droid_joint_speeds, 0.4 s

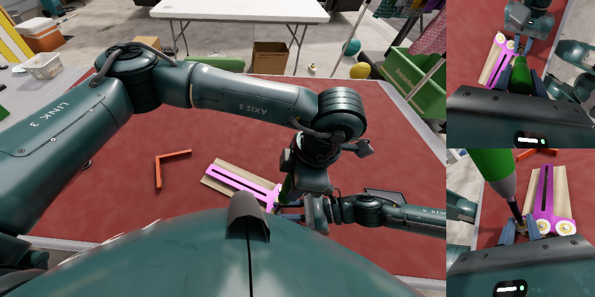R joints 56 66 -108 110 -17 24 -124, 311 -131 800, 8 89 -46, 100 -9 0, 25. L joints 88 -7 -92 96 -92 88 8, 309 -126 949, 1 0 -100, -100 8 -1, 37. Torso joints 401. Base. Camera 104 8 1323, 63 6 -78, 10 -100 0

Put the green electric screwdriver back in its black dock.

[0.00, 0.00, 0.00, 0.00, 0.00, 0.00, 0.00, 0.78, 0.05, 0.00, 0.06, 0.00, 0.06, 0.05, 0.00, 0.87, 0.000, 0.000, 0.000, 0.000]
